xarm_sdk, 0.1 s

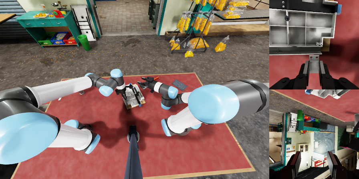R 399 -97 258, 68 67 -31, -71 70 -3, 50. L 319 63 131, -12 -10 -99, -93 -34 15, 17. Camera -89 -5 852, 56 -4 -83, -6 -100 0
right.set_servo_cartesian([398.7, -96.6, 257.8, -173.9, 72.0, -129.0])
right.set_gripper_position(495)
left.set_servo_cartesian([319.1, 63.2, 131.5, 171.6, -3.2, -69.1])
left.set_gripper_position(171)

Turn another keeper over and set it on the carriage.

right.set_servo_cartesian([398.6, -96.8, 257.8, -173.8, 71.9, -128.9])
left.set_servo_cartesian([300.2, 48.1, 117.4, 178.5, -1.0, -71.3])
left.set_gripper_position(1)
